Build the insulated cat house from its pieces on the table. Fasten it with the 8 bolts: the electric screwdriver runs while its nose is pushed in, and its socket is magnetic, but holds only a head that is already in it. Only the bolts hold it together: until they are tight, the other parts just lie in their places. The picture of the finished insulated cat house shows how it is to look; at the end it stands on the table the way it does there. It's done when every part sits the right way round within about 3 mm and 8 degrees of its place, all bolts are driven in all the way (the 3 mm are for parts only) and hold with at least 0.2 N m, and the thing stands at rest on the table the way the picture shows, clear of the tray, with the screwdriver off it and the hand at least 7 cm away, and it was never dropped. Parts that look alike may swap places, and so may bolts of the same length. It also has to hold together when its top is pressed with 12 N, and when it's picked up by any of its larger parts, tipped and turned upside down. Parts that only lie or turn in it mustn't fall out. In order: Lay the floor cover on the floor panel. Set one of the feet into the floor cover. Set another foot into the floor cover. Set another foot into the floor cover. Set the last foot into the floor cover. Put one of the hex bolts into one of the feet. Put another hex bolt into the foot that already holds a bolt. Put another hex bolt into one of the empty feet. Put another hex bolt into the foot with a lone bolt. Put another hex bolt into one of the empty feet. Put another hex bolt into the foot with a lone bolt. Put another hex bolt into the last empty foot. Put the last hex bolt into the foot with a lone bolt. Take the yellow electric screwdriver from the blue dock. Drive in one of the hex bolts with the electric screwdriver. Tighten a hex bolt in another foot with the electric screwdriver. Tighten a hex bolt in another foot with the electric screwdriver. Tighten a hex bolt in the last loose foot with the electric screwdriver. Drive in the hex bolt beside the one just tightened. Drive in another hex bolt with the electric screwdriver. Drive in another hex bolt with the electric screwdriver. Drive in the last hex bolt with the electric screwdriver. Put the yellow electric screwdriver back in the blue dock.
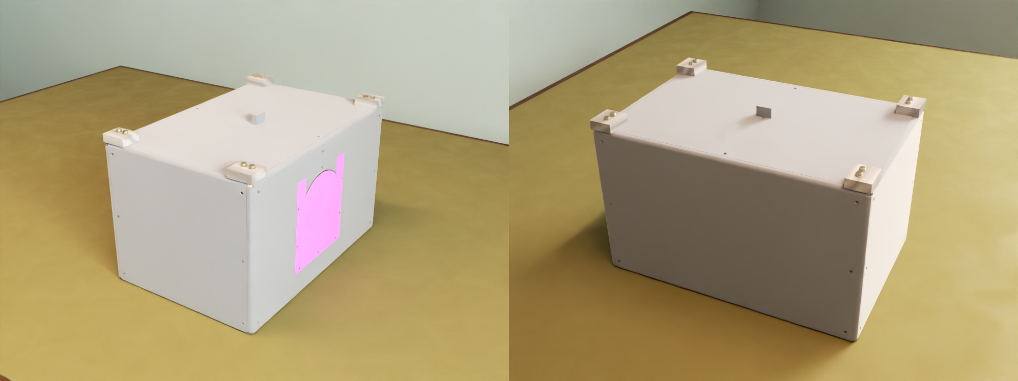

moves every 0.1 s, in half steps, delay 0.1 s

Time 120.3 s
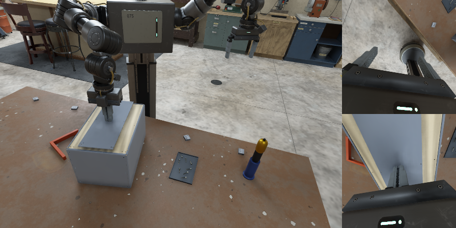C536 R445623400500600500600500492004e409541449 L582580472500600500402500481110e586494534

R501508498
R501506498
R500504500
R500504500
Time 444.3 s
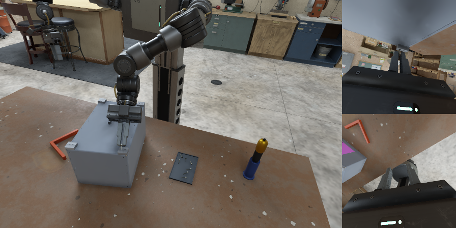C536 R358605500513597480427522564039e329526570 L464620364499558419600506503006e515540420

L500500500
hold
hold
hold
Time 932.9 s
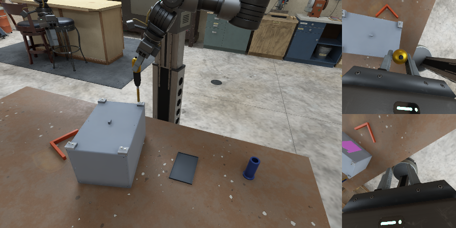C536 R357586500513597480427522564039e329507570 L468583433453588507515500599034e560525421

L500498500
hold
hold
hold
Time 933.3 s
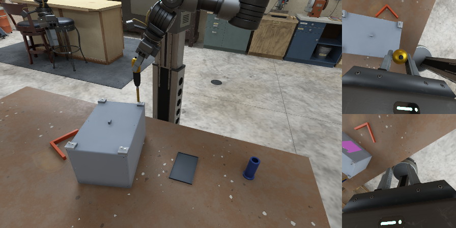C536 R357586500513597480427522564039e329507570 L468583433453588507515500599034e560525421

L502498501
hold
hold
hold
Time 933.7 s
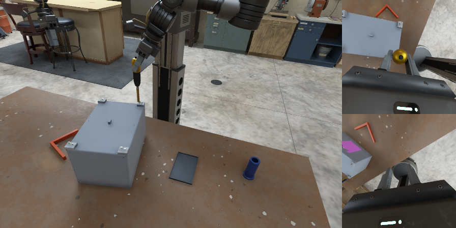C536 R357586500513597480427522564039e329507570 L468583433453588507515500599034e560525421

hold
hold
hold
hold
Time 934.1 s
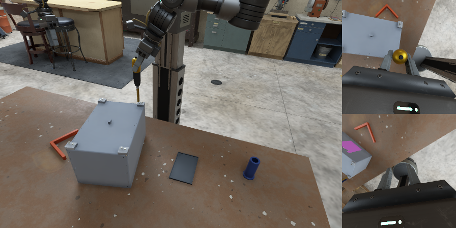C536 R357586500513597480427522564039e329507570 L468583433453588507515500599034e560525421

hold
hold
hold
hold
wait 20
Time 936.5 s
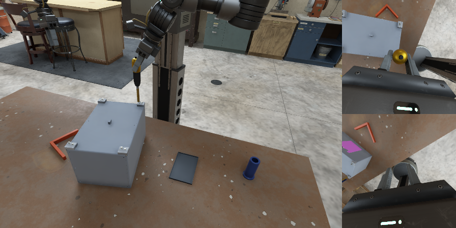C536 R357586500513597480427522564039e329507570 L468583433453588507515500599034e560525421

L502498501500508500500
L502500501500522500500
L502500501500534500500
L500502503500538500500
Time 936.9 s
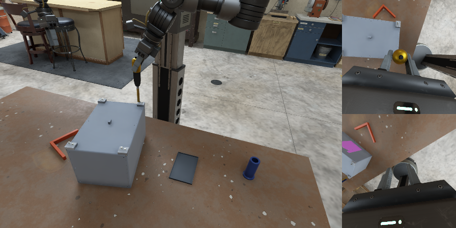C536 R357586500513597480427522564039e329507570 L468583433455588513528500596034e560525421

L500502503500538500500
L500502503500538500500
hold
L500502500500492500500
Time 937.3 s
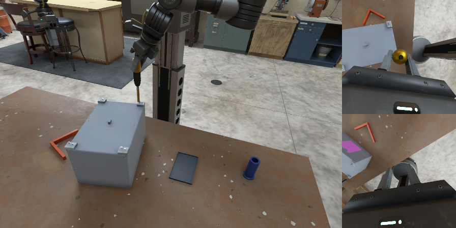C536 R357586500513597480427522564039e329507570 L468583434459588524550500586034e557525420

L501502498500470500500
L501500498500460500500
L501502498500460500500
L500502497500460500500
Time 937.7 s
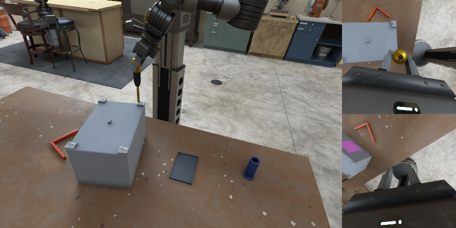C536 R358586500513597480427522564039e329507570 L468583433454588513528500596034e560526421

L500500500501470498500
L500500500501484498500
hold
hold
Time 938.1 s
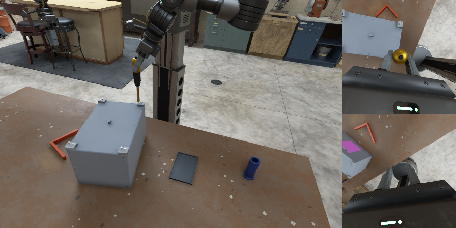C536 R357586500513597480427523564039e329507570 L468583433453588507514500599034e560526421

hold
hold
hold
hold
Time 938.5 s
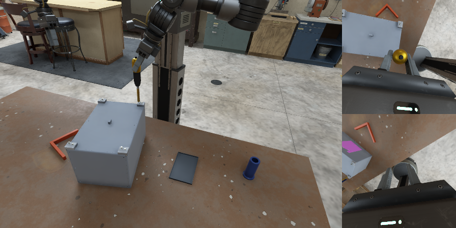C536 R357586500513597480427522564039e329507570 L468583433453588507514500599034e560526421

hold
hold
hold
hold
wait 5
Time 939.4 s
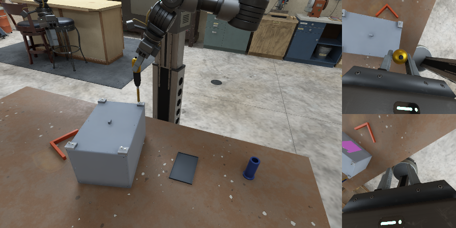C536 R357586500513597480427522564039e329507570 L468583433453588507514500599034e560526421

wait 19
L502498501
L502496501
hold
hold
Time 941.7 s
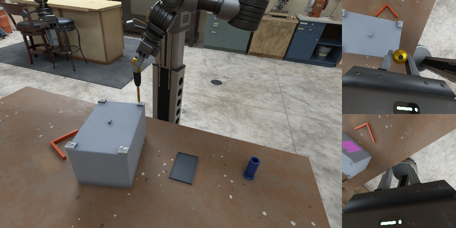C536 R357586500513597480427522564039e329507570 L468583433454588507514499599034e560526421

L500498500
hold
L501500498
hold
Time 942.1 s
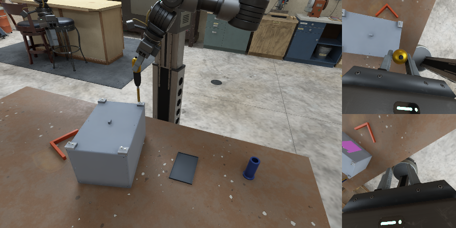C536 R357586500513597480427522564039e329507570 L468583433454588507514500599034e560526421

L502500501
hold
L502502501
hold
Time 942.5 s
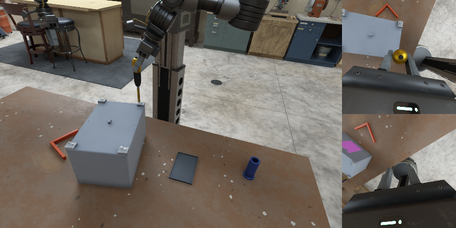C536 R357586500513597480427522564039e329507570 L468583433454588507514500599034e560526421

L500498500
hold
hold
hold
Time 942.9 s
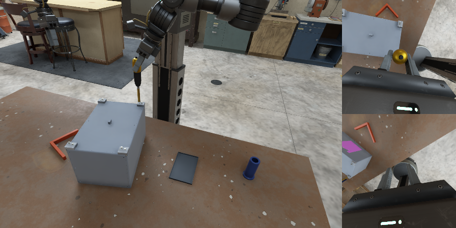C536 R357586500513597480427522564039e329507570 L468583433454588507514500599034e560526421

hold
hold
hold
hold
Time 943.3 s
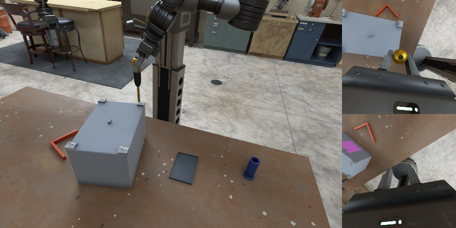C536 R357586500513597480427522564039e329507570 L468583433454588507514500599034e560526421

hold
hold
hold
hold
hold
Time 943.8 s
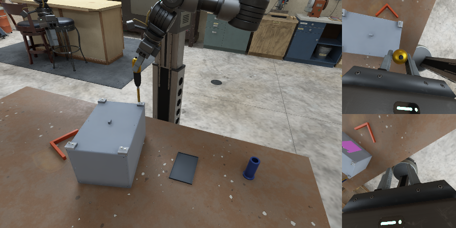C536 R357586500513597480427522564039e329507570 L468583433454588507514500599034e560526421

hold
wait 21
L502498501500502500500
L500500503500514500500
L500500503500528500500
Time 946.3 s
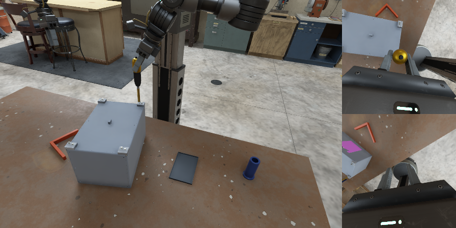C536 R357586500513597480427522564039e329507570 L468583433454588509518500598034e560526421

L500502503500536500500
L500502500500540500500
L502502501500540500500
L500502503500536500500
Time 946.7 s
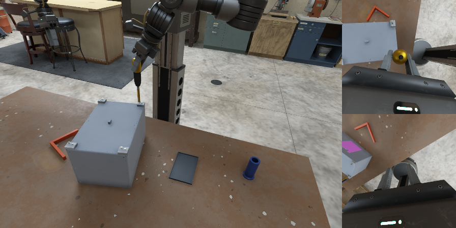C536 R357586500513597480427522564039e329507570 L468583434458588521544499590034e558526420

L499502502500510500500
L498502499500480500500
L501502498499464502500
L501502498499460502500
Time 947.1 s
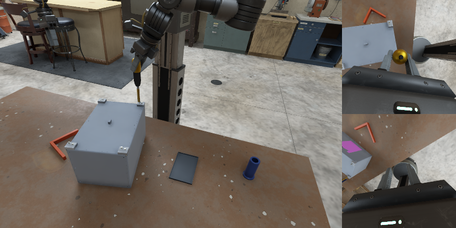C536 R357586500513597480427523564039e329507570 L468583434457588518539500592034e558526421

L500502497500460500500
L500502497502462501500
L498502499502474501500
hold
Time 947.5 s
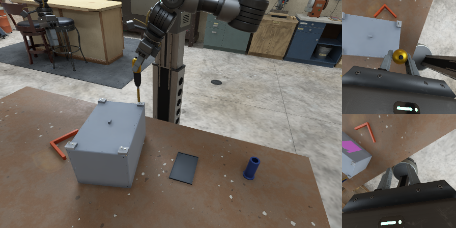C536 R357586500513597480427522564039e329507570 L468583433453588507515500599034e560527421

hold
hold
hold
hold
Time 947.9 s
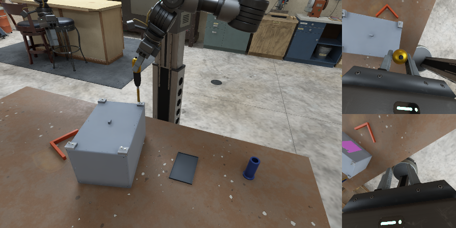C536 R357586500513597480427522564039e329507570 L468583433453588507514500599034e560527421

hold
hold
hold
hold
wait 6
